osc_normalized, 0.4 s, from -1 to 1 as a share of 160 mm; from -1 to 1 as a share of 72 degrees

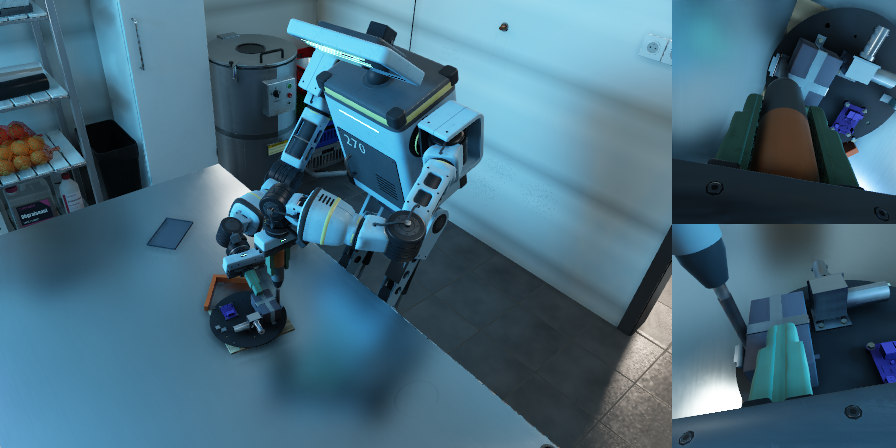R 565 94 67, 15 94 -31, 99 -15 2, 0. L 531 143 170, 0 -1 -100, 100 -1 0, 34. Base. Camera 1126 1030 1113, -53 -60 -60, -77 63 5

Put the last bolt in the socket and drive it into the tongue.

[0.000, 0.000, 0.000, 0.000, 0.000, 0.000, 0.99, 0.015, 0.100, -0.005, -0.070, 0.005, -0.001, 1.00, 0.000, 0.000, 0.000]
